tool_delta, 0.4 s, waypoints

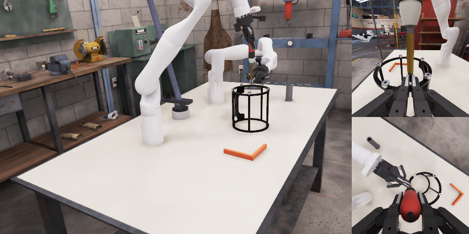R 351 195 1499, 27 96 0, 1 0 -100, 31. L 364 379 1519, -53 15 -83, -84 0 54, 4. Camera 588, -3 34 94, 100 8 0

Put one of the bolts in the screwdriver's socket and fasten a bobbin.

R499501505500500500471 L502500500500501500497
